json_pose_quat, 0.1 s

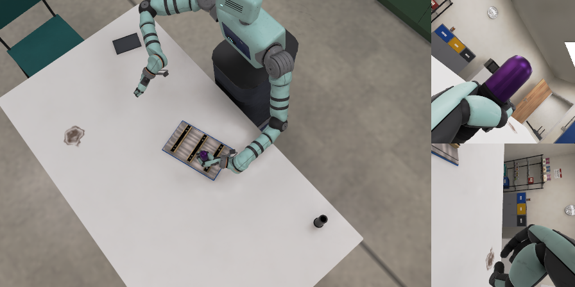R 595 -190 179, 41 -45 -79, 83 55 11, 3, tips 15 28 91, 15 51 91, 5 36 62. L 570 252 186, 9 -99 11, -99 -10 -8, 0, tips 31 -54 86, 16 -28 64, 5 -26 63. Base. Camera 830 813 1909, -19 -29 -94, -76 64 -5
{"right": {"position": [0.595, -0.190, 0.179], "rotation": [0.306, 0.462, 0.826, -0.104], "gripper": 0.003, "thumb": [0.015, 0.028, 0.091], "index": [0.015, 0.051, 0.091], "middle": [0.005, 0.036, 0.062]}, "left": {"position": [0.570, 0.252, 0.186], "rotation": [0.481, 0.473, -0.469, 0.570], "gripper": 0.000, "thumb": [0.031, -0.054, 0.086], "index": [0.016, -0.028, 0.064], "middle": [0.005, -0.026, 0.063]}, "base": [0.000, 0.000, 0.000]}

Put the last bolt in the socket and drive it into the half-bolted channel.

{"right": {"position": [0.595, -0.190, 0.180], "gripper": 0.002}, "left": {"position": [0.570, 0.252, 0.183], "rotation": [0.485, 0.472, -0.464, 0.572], "thumb": [0.028, -0.063, 0.080], "index": [0.017, -0.037, 0.042], "middle": [0.005, -0.039, 0.047]}}
